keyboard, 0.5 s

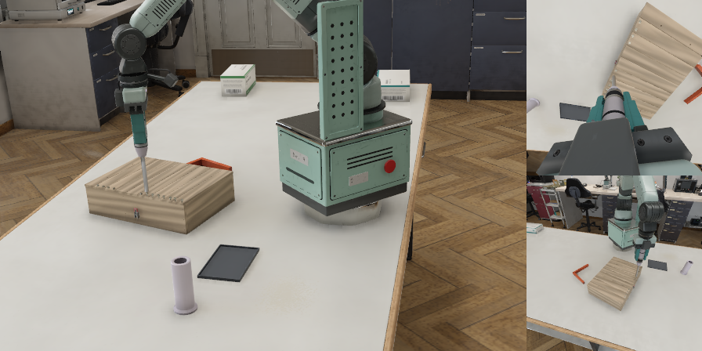R -318 534 1642, 0 100 1, -11 0 99, 32. Camera 772, -2 37 93, 100 5 0

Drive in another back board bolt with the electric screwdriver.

> x32
